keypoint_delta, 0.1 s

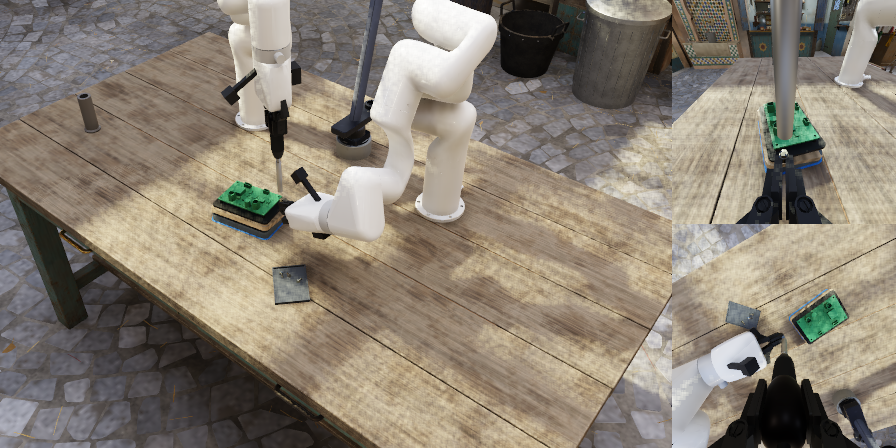R -128 776 1236, 0 100 0, -43 0 90, 34. L -109 1002 1218, -67 38 65, 70 0 72, 3. Camera 1878, 0 65 76, 100 0 0

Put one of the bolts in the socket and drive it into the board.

R500499500490500521510500479 L500495501497500497503500503
